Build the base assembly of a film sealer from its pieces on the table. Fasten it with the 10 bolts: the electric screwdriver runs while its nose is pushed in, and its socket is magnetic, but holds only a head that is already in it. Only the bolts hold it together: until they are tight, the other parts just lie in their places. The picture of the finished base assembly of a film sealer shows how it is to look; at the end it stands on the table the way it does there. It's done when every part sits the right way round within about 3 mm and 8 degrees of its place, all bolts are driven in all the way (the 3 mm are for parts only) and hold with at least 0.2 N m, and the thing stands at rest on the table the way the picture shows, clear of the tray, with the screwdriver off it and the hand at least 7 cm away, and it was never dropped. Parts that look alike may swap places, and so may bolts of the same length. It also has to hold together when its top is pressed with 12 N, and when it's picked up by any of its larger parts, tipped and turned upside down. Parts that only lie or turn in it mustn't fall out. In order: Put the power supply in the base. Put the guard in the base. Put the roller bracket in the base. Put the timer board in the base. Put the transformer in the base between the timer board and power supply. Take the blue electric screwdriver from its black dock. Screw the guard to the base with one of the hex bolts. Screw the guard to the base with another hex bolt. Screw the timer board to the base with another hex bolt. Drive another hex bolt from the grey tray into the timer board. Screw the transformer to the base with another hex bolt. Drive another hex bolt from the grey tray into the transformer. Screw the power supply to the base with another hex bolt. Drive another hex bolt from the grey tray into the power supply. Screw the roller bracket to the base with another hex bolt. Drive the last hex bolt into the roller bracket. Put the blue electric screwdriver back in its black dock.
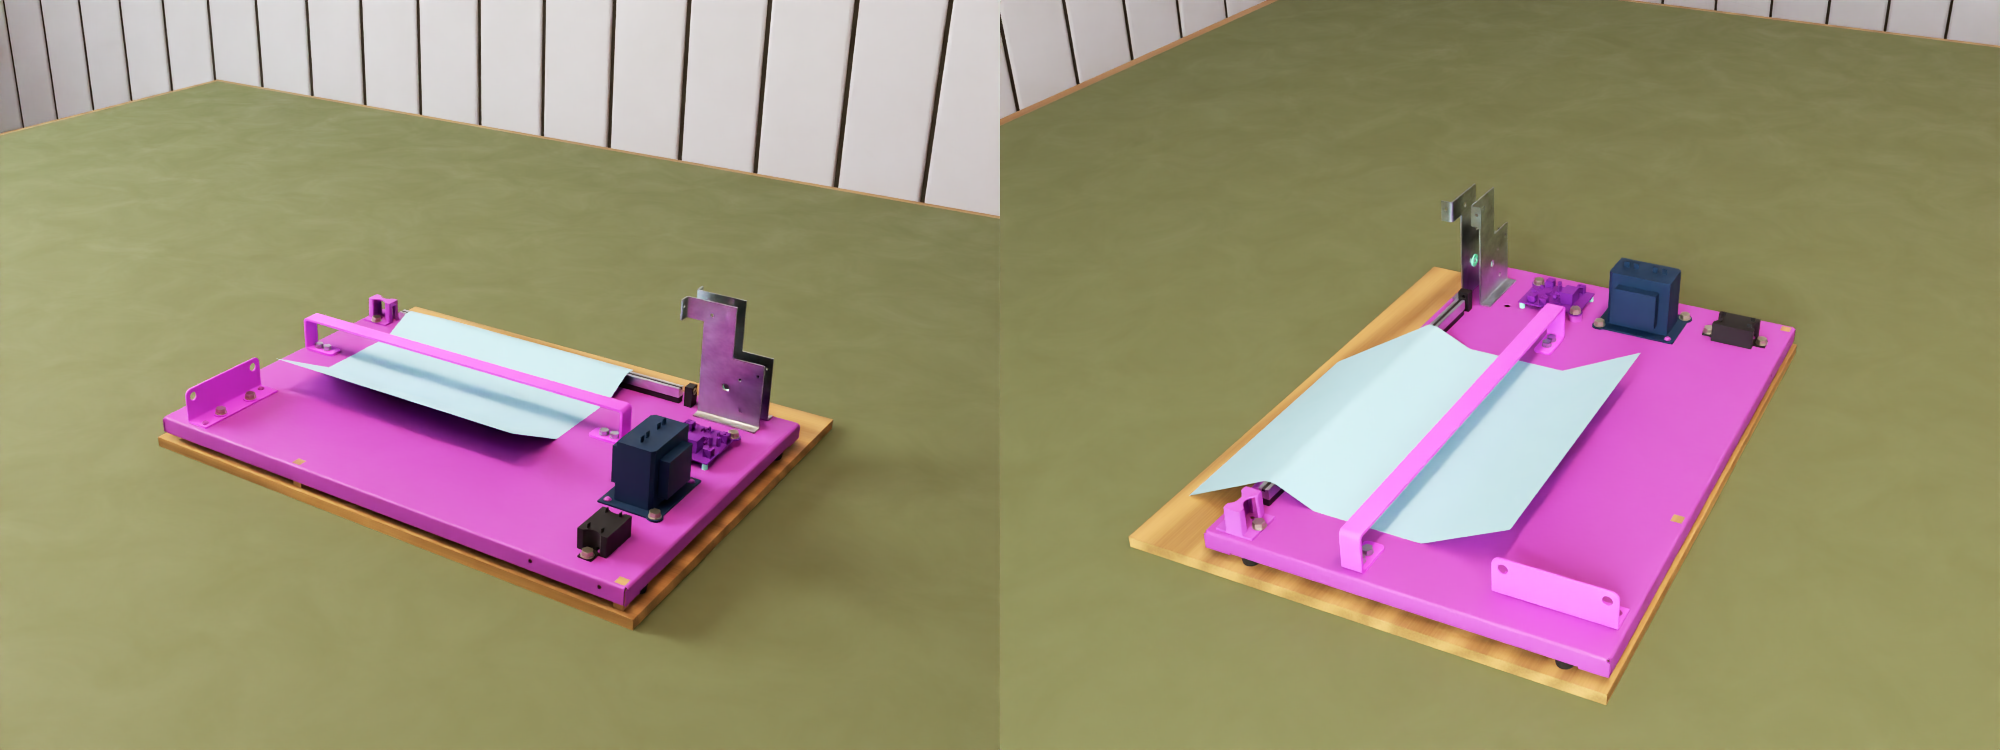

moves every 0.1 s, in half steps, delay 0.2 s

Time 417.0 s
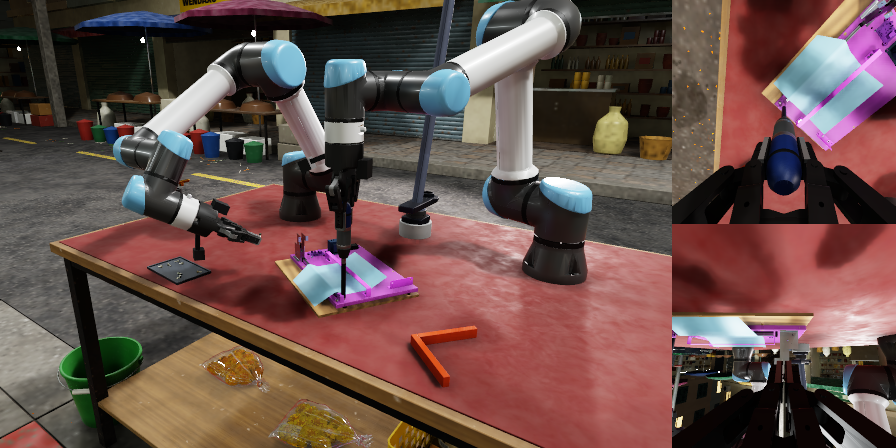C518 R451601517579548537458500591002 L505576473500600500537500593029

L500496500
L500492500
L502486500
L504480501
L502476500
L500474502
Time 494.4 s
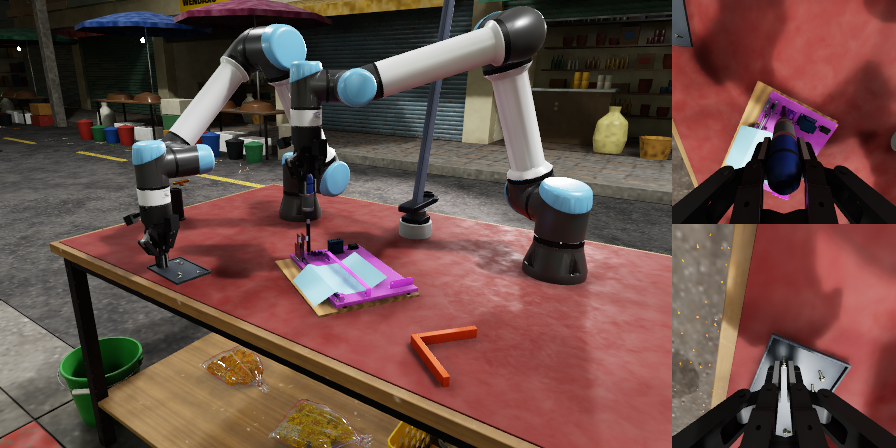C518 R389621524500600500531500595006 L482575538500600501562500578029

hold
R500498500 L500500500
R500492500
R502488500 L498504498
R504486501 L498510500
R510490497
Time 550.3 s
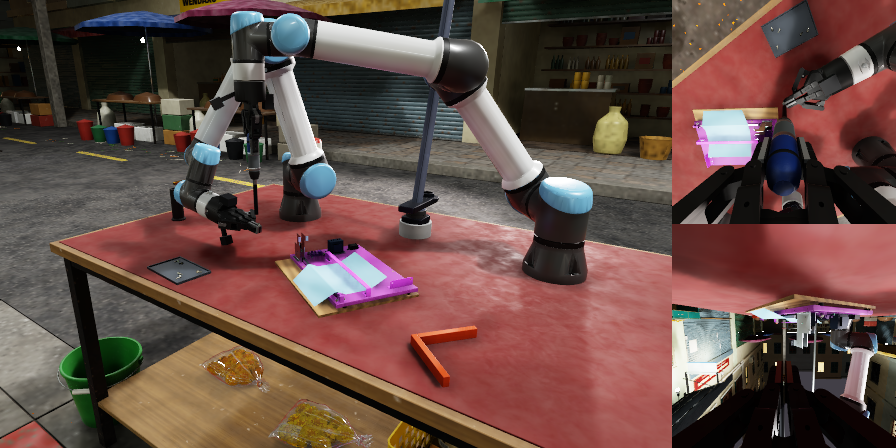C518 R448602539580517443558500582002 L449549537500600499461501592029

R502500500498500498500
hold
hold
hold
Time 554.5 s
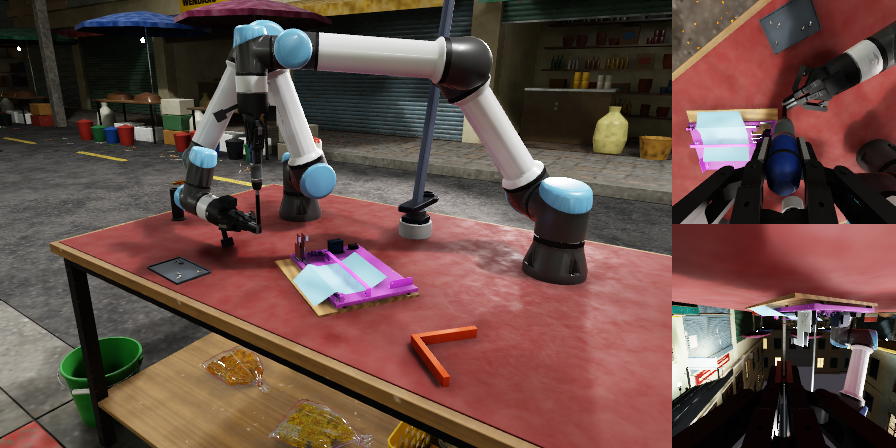C518 R448602539581514443558500582002 L450556538500600499461501592029

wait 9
R500500500500500500504
hold
hold
hold
hold
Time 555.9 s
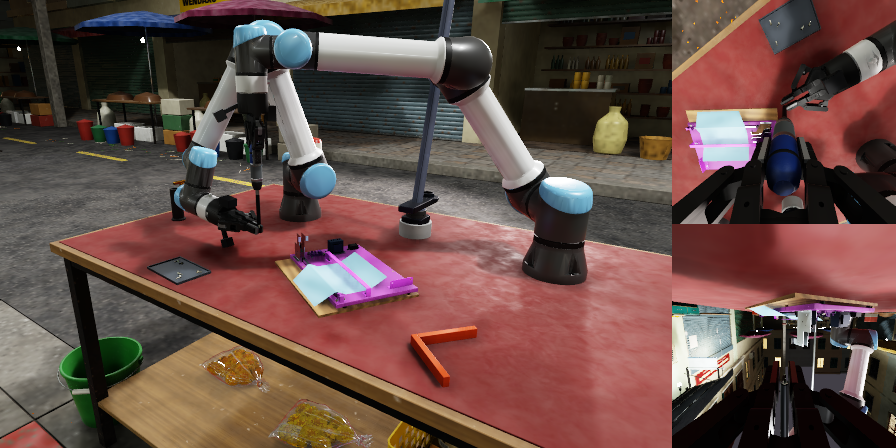C518 R448602539581514443558500582010 L450556538500600499461501592029

hold
hold
hold
hold
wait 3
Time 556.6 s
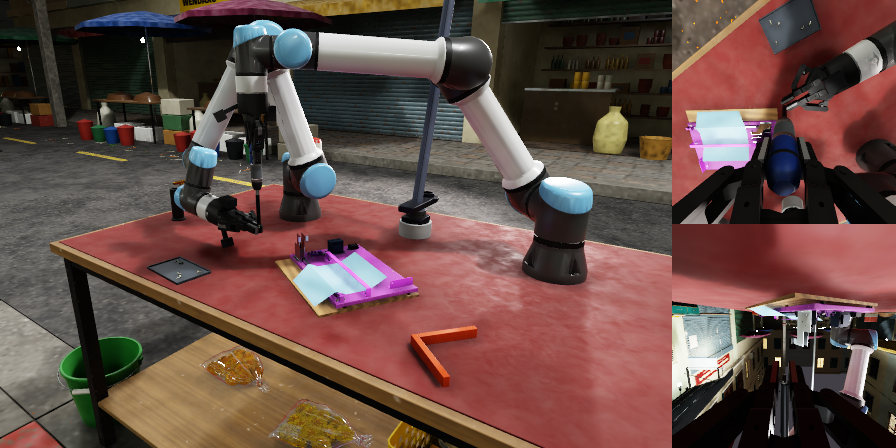C518 R448602539581514443558500582010 L450556538500600499461501592029

hold
hold
hold
hold
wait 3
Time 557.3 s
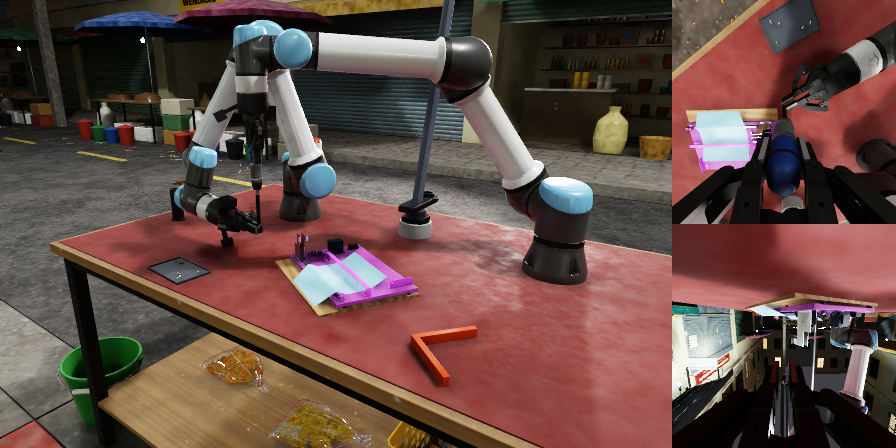C518 R448602539581514443558500582010 L450556538500600499461501592029

hold
hold
hold
hold
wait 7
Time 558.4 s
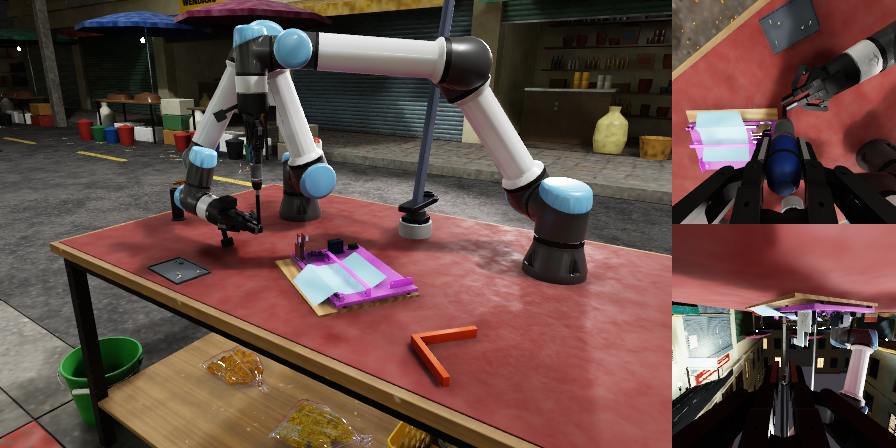C518 R448602539581514443558500582010 L450556538500600499461501592029

hold
hold
hold
hold
hold
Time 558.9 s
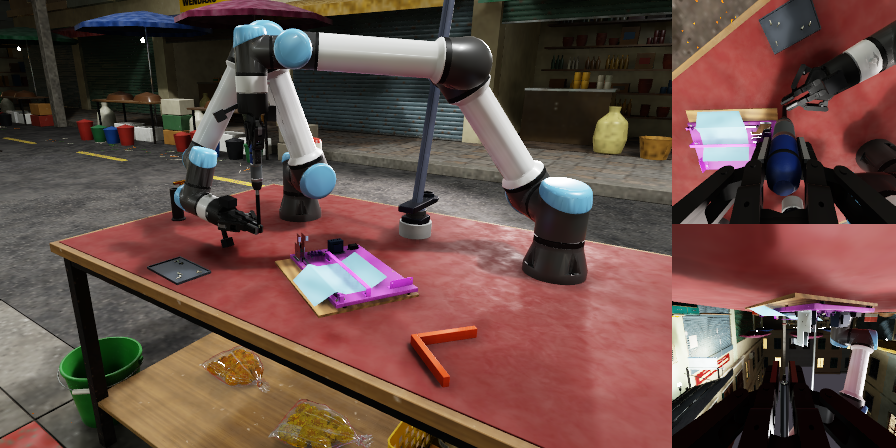C518 R448602539581514443558500582010 L450556538500600499461501592029

R496500503
R489500509
R480500512
R472498515
R468496514495494505500 L500494500
R468494514488488517500 L500490500
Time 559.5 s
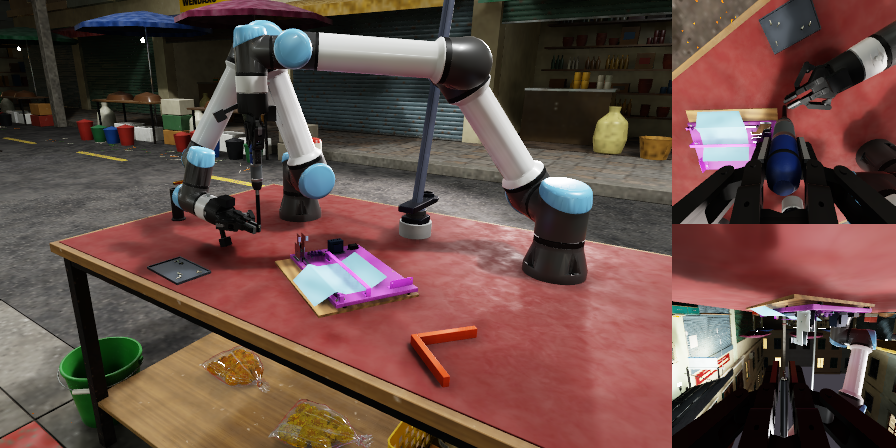C518 R446602541581514443558500582010 L450556538500600499461501592029

R471490508478480527500 L506482501
R470488500469470536500 L516472500
R472490494464466542500 L536468499
R473492490462464542500 L559474497
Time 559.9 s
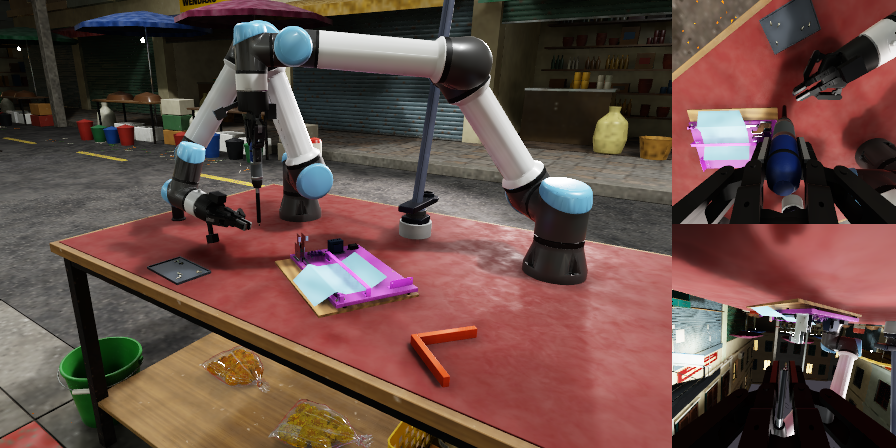C518 R439601544583519448550514585010 L451554538500600499461501592029

R475494489463464540500 L581486496500498500500
R475496487463462538505 L595498498
R476498485463462538500 L599508499500496500500
R476498483463460536496 L597518500
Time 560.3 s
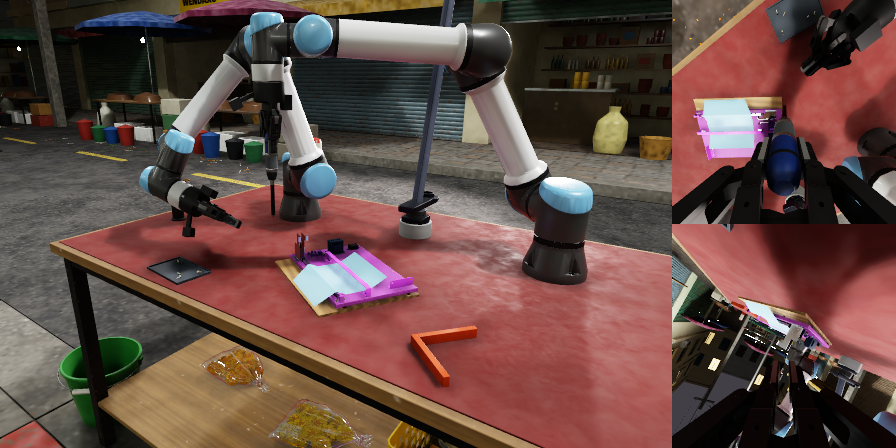C518 R433599542587533464517550585010 L463549538500600499461500592029

R474500481463458536500 L593528500500498498500
R477502479465458534500 L587536499
R477502479466458532500 L571544497498498498500
R475502479466458532500 L551548498
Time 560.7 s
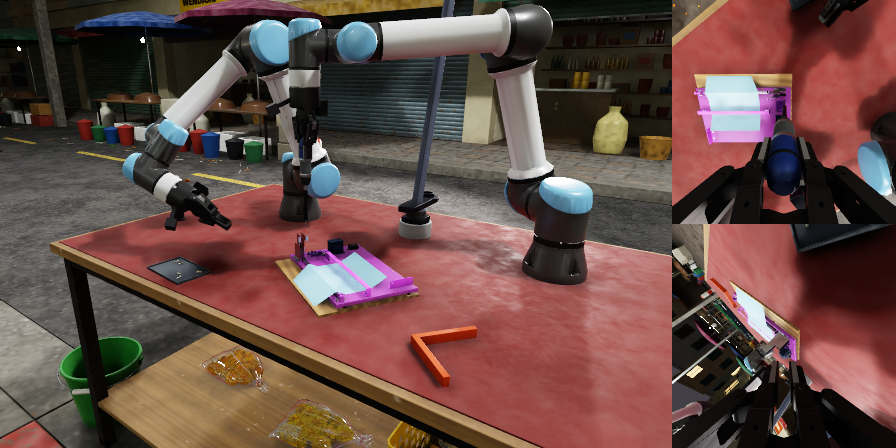C518 R427599538585549479476571566013 L484554537499600500459500591029

R475504477468456532500 L531542498500498498500
R477502475468456530500 L512526498
R479502475470454528500 L502512498
R479504473470454528500
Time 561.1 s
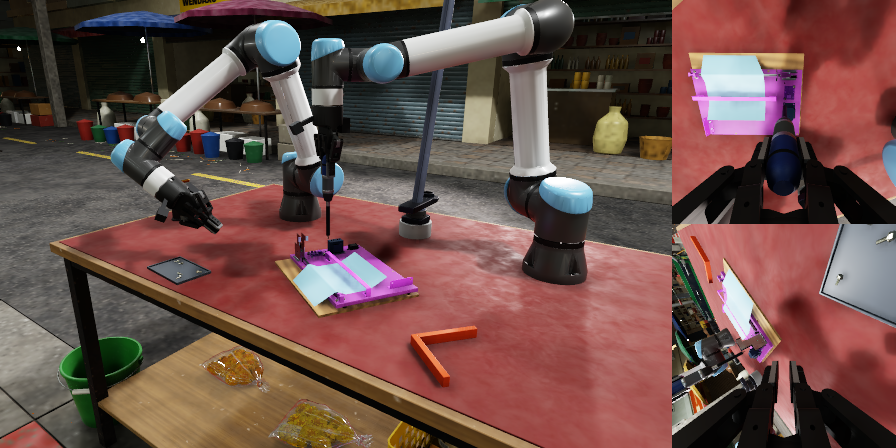C518 R421599534576565491441574533012 L496564537500600499458501591029

R481508473472452529500 L500498500
R481510475474452529500
R483510478474452529500
R483512478474452527500
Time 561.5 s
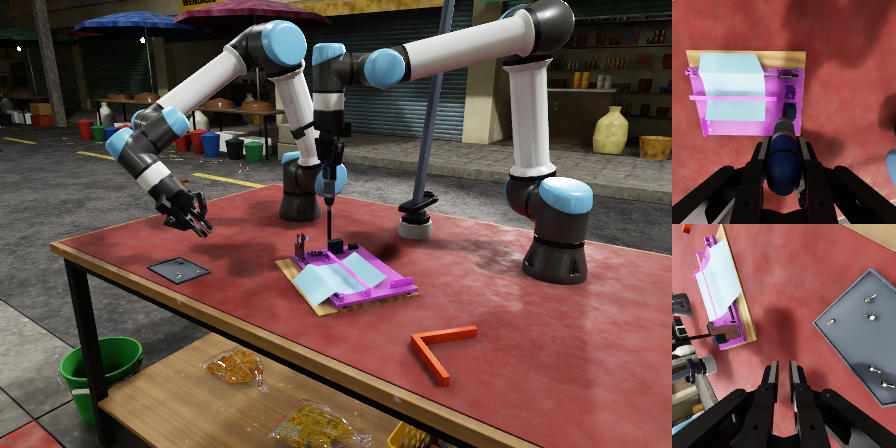C518 R417600528562578500422562491012 L496566537500600499458501591029

R481512477478452527500
R481516477480450528500
R481516477480450528500
R482518480482450528500
